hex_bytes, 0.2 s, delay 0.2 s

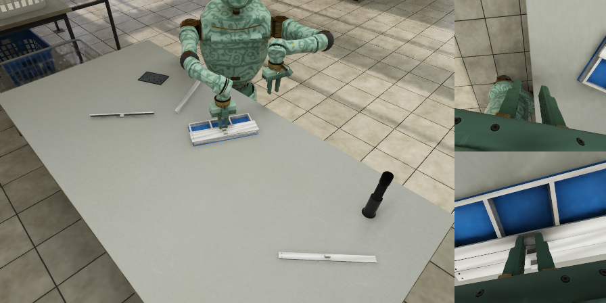R -27 925 1121, 0 100 0, 97 0 26, 17. L 212 853 1293, 0 100 0, -90 0 -43, 30. Base. Camera 965, -1 70 72, 100 1 0

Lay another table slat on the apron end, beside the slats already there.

7F78007FF81A80B800B83800800800800800800BA8800800800
